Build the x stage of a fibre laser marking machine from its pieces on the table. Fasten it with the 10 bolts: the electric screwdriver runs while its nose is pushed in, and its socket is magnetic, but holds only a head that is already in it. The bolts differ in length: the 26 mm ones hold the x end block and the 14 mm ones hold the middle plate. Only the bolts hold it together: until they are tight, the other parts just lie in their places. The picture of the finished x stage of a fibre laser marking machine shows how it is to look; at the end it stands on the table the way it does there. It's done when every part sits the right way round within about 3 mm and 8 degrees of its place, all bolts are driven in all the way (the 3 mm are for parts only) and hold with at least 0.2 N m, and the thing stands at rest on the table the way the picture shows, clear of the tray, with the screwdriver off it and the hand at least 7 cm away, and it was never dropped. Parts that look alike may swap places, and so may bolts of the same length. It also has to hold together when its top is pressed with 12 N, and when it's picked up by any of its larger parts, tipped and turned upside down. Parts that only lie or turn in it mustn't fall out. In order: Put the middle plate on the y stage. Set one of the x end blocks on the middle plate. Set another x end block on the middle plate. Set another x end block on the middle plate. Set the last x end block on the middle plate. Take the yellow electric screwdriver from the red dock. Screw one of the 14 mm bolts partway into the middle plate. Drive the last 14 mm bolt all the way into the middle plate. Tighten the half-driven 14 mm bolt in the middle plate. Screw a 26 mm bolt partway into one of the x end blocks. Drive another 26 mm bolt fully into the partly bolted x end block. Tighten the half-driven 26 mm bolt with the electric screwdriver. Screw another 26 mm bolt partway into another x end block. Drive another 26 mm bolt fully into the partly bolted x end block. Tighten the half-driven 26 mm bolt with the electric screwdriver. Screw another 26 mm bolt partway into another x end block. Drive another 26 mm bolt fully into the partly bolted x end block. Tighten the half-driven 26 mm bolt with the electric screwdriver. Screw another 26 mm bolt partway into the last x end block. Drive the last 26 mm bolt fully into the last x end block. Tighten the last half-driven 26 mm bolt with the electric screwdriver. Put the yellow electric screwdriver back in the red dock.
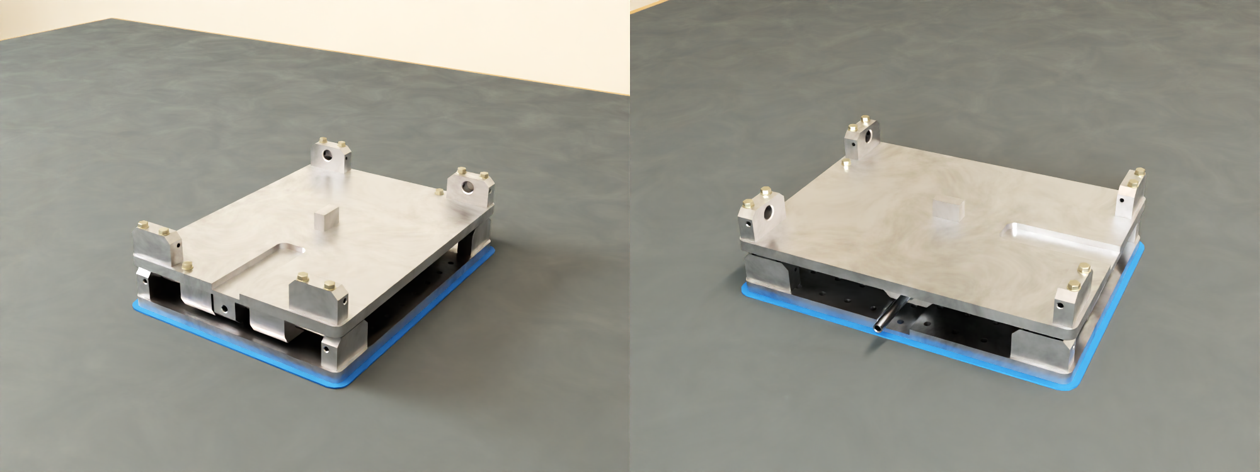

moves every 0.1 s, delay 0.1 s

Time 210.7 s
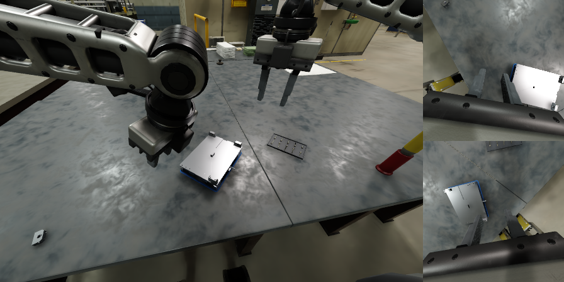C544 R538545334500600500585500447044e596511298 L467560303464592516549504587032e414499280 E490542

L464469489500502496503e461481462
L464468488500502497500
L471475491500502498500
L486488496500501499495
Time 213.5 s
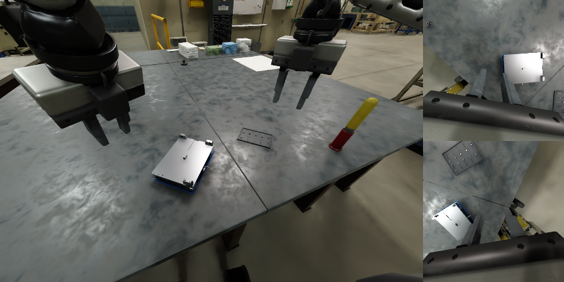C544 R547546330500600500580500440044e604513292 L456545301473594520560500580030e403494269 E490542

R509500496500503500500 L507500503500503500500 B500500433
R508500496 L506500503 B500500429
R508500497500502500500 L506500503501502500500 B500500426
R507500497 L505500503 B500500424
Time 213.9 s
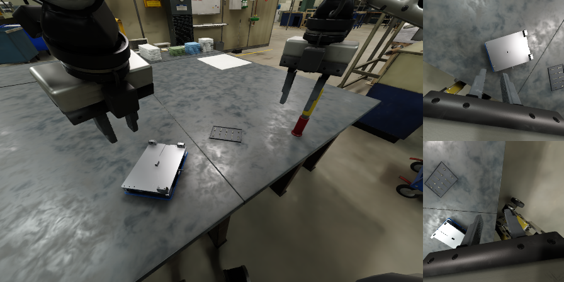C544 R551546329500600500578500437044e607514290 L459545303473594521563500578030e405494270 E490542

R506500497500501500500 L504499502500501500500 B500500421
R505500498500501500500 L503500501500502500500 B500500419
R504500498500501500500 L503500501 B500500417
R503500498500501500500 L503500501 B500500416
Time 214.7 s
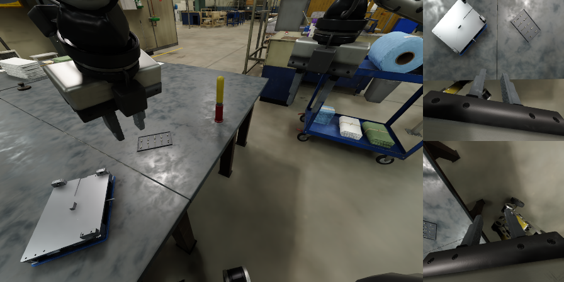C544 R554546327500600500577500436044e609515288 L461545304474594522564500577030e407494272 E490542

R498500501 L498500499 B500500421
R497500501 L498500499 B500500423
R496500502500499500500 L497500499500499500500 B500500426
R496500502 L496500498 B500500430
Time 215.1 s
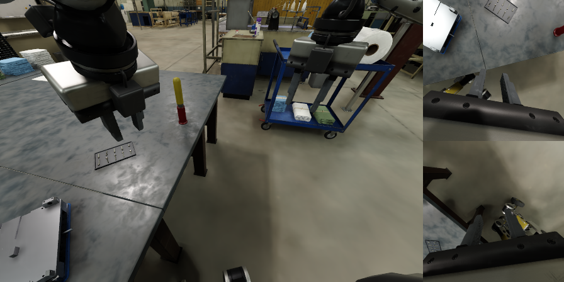C544 R553546328500600500577500436044e608515289 L460545304474594522564500577030e406494271 E490542

R494500502500498500500 L495500498500499500500 B500500434
R493500503 L495500497500498500500 B500500439
R493500503500498500500 L495500497500498500500 B500500444
R492500503500498500500 L494500497500498500500 B500500448
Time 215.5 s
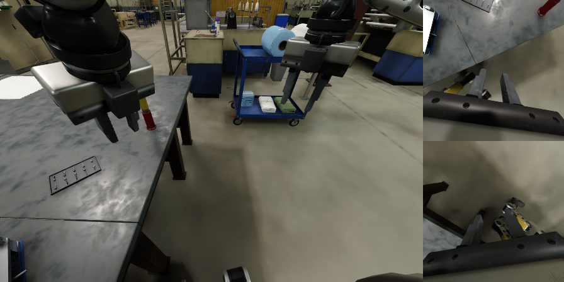C544 R550546329500600500579500438044e606514290 L458545302473594521562500578030e404494270 E490542

R491499503500498500500 L493500497500498500500 B500500454
R491499504500498499500 L493500496500497500500 B500500460
R490500504500497499500 L493500496500497500500 B500500466
R489501504500497500500 L492500496500498500500 B500500472
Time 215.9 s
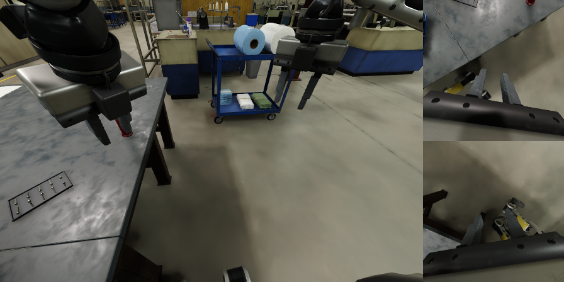C544 R546545331501600500581499441044e603513293 L455545301472594520559500581030e402494268 E490542

R489500504500497501500 L492500495500497500500 B500500479
R488500504500497500500 L492500495500497500500 B500500486
R488500504500497500500 L491500495500497500500 B500500493
R488500505500497500500 L491500495500497500500 B504500498
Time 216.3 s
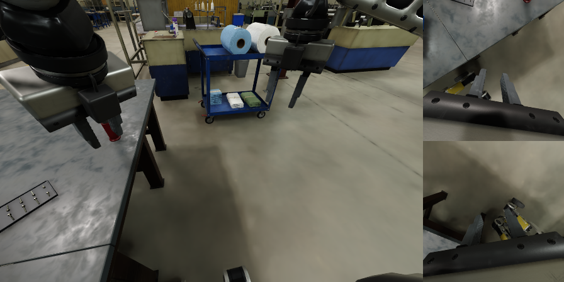C544 R541546333500600500583500445044e599512296 L452545299472594519555500583030e399495266 E490542

R490500504500498500500 L493500495500497500500 B515500500
R493501503500498500500 L495501498e497498495 B529500500
R496501503 L497501501 B543500500
R498501502 B552500500
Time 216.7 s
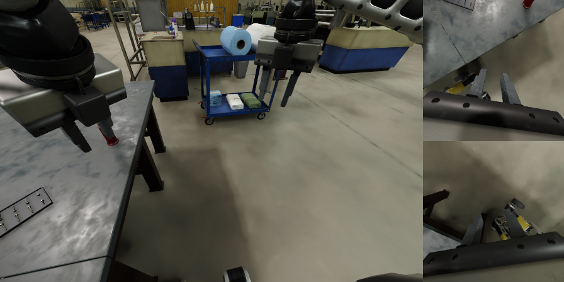C544 R538545334500600500585500447044e597512298 L449545297471594519553500585030e397495264 E490542

B556500500
B554500500
B548500500
B537500500
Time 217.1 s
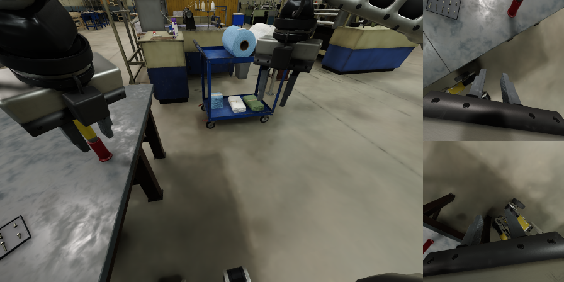C544 R538546334500600500585500447044e597512298 L449545297471594518553500585030e397495264 E490542

B522500500
hold
R499498498 L500499497 B499500504
R496499500500499500500 L497499496500499500500 B498500511
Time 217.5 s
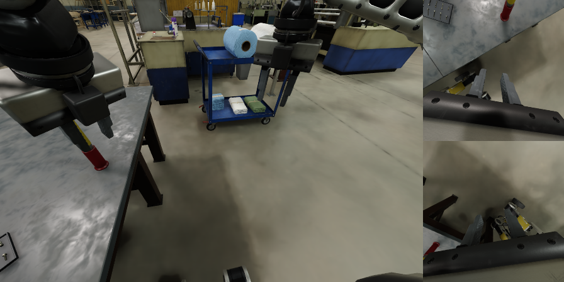C544 R537546334500600500585500447044e596512298 L449545297471594518553500585030e397495264 E490542

R491500503500498500500 L494500497500497500500 B500500518
R488501504500497500500 L492501496500497500500 B501500525
R488500503500497500500 L492500494500497500500 B501500531
R488500503500497500500 L492500494500497500500 B500500538
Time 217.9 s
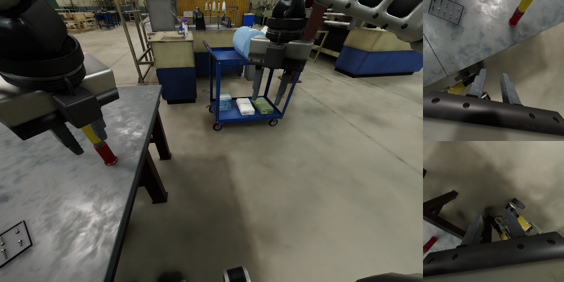C544 R533546335500600500587500450044e593511300 L446545295470594517549500587030e395495262 E490542

R488500503500497500500 L492500494500497500500 B500500544
R488500503500497500500 L492500494500497500500 B500500549
R489500502500497500500 L493500495500497500500 B500500555
R490500502500498500500 L494500495 B500500560
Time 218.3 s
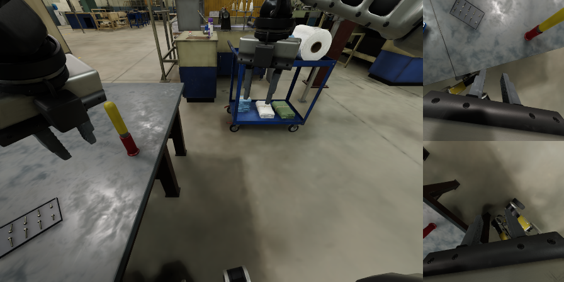C544 R528546336500600499589500455044e588511303 L443545293470594516546500589030e392496259 E490542

R490500502500498500500 L494500495500498500500 B500500565
R490500502500498500500 L494500495500498500500 B500500569
R491500501501498500500 L495500495500498500500 B500500572
R493500501501498500500 L495500496500498500500 B500500575
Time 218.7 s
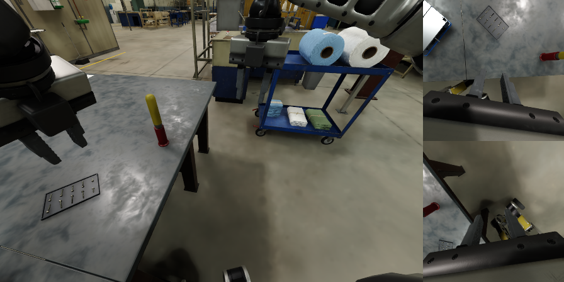C544 R524546337500600500590500457044e585510304 L441545290469594515543500590030e390497257 E490542

R494500501500498500500 L496500497500498500500 B500500578
R494500501 L497500497 B500500581
R495499501500499500500 L497500497500499500500 B500500582
R496499501 L497499497500499500500 B500500583
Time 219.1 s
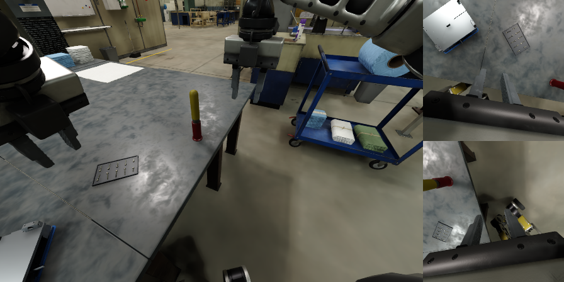C544 R521546338500600499591499459044e583510305 L439545289469594514541499591030e389498256 E490542

B500500583
R499500500 B500500584
R499500500500499500500 B500500583
R500500500 B500500581
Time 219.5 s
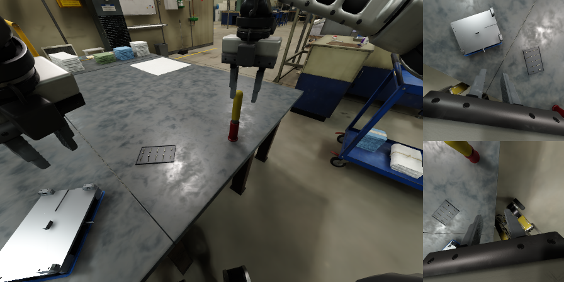C544 R521545338500600499592499460044e582510306 L439545289469594514541499591030e389498255 E490542

R502500499501500500500 L501500501 B500500579
R504500499501501500500 L502500501 B500500577
R504500500 L502500502 B500500575
R504500500500501500500 L503500502500501500500 B500500571
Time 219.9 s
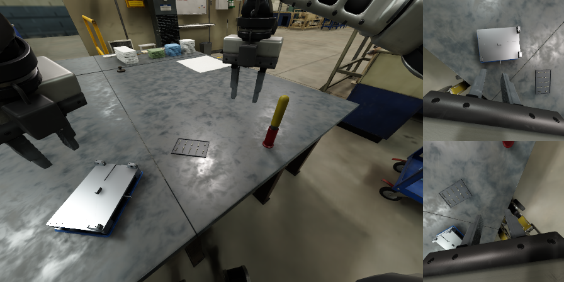C544 R522545338500600500591500460044e583510305 L439545289469594514541499591030e389497256 E490542

R505500499500502500500 L503500503500502500500 B500500567
R507500498 L504500503500502500500 B500500563
R508500498500502500500 L505500504500502500500 B500500558
R509500498500502500500e508498495 L506500505500502500500 B500500552
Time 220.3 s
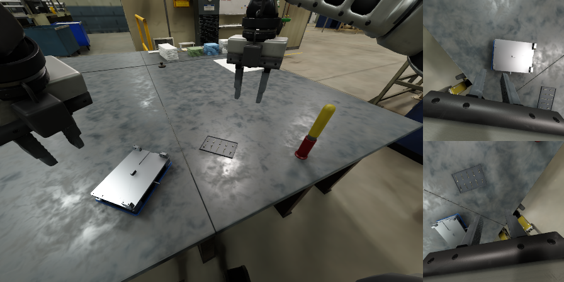C544 R524546337501600500590499457044e585510304 L441545291469594515543499590030e390497257 E490542

R510500498500502500500 L506500505500502500500e506496504 B500500547
R510500498500503500500 L506500505500502500500 B500500541
R510500498500503500500 L507500505500502500500 B500500535
R511500498500503500500 L507500506500503500500 B500500529
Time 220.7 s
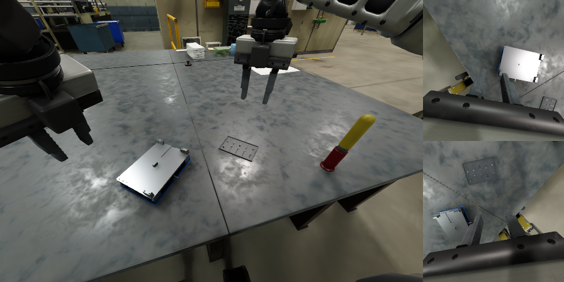C544 R529546336501600500589499454044e589510302 L444545293470594516546500589030e393496259 E490542

R512500497 L507500506500503500500 B500500522
R512500497500503501500 L508500505500503500500 B500500515
R513500497500503501500 L509500506500503500500 B500500508
R513500497500503500500 L509500506500503500500
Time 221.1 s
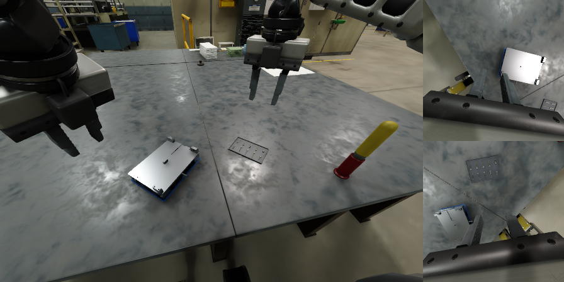C544 R534546335500600500587500450044e594511300 L447545296471594517550500587030e395495262 E490542

R511500497500503500500 L507500505500503500500
R508500498 L505500503500502500500
L503500502
R501500499
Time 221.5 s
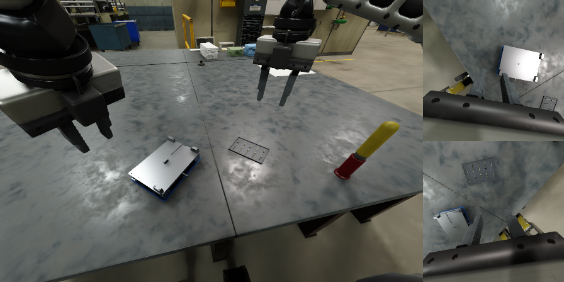C544 R537546334500600500585500448044e597512298 L449545297471594518553500585030e397495264 E490542

hold
hold
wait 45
E504500
E521501
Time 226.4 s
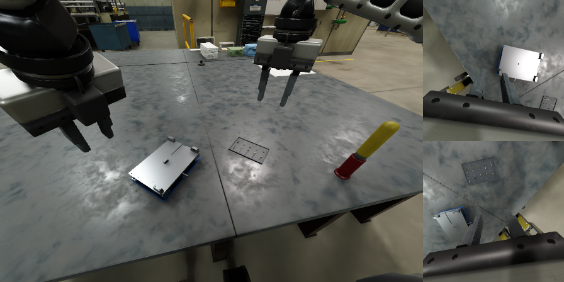C544 R538546334500600500585500447044e597512298 L450545297471594518553500585030e397495265 E490542

E551503
E585505
E614506
E630507
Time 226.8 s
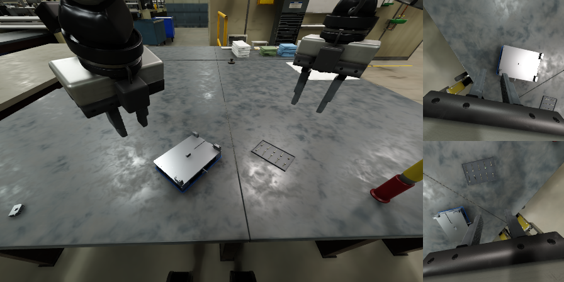C545 R568545317500600500565500424044e613511265 L473545309478594526576500565030e413495294 E507543

E633507
E621506
E597505
E561503
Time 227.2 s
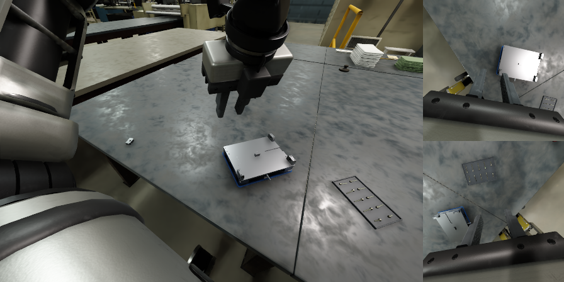C546 R604545270500600500517500401044e616511202 L518544312494594534599500517030e459494329 E538545

hold
hold
hold
hold
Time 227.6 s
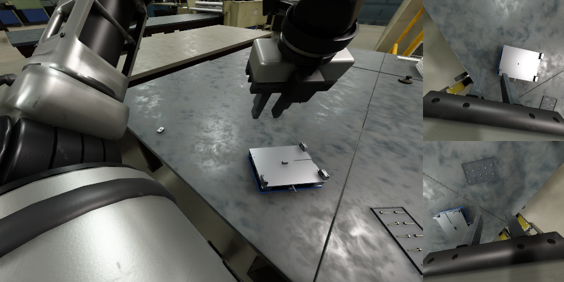C547 R608544259500600500507500400044e613510190 L527544310498594534600500507030e470494333 E544545

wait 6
L494505506502497500503
L480516519505492501500e483503503
L469524529508487501504e473503503
L466525532509486501500
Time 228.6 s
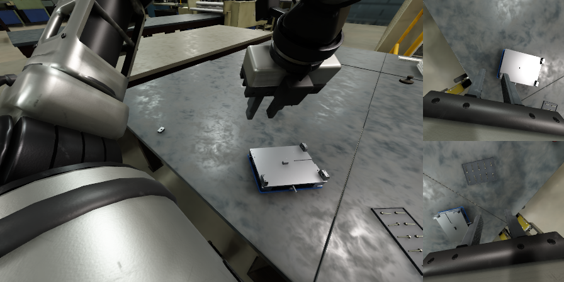C547 R608545259500600500507500400044e613510190 L521549315494592538599500515037e463495334 E544545

L466525531508486502503
L465525531508485503500e477516506
L464525530508485504504
L464525530509486504500
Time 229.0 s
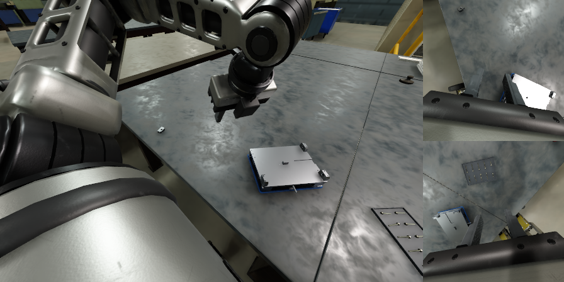C547 R608544259500600500507500400044e613510190 L506560329482586547593500536044e452503337 E544545

L465525531508486504503
L465524531508486505500
L465524530508486505503e482517501
L466525529508485505500
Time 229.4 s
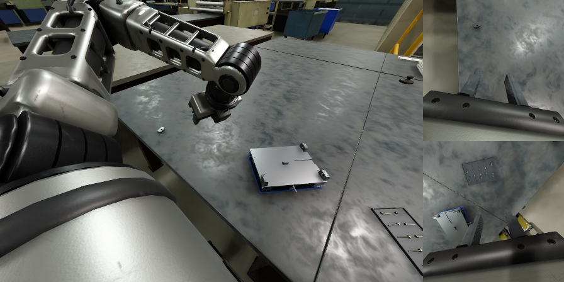C547 R608545259500600500507500400044e613510190 L490571343466579551583500555050e442512339 E544545

L466524529507485506504
L465524529506486507500
L465524529506486507500
L465525529507486506500
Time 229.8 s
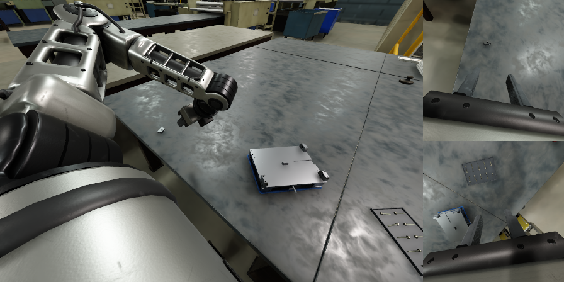C547 R608545259500600500507500400044e613511190 L475582355448570549569501572054e437520339 E544545

L465525529506486507500
L466524529505486507500e497518501
L467524528505486507500
L468524526504487507500e503518502
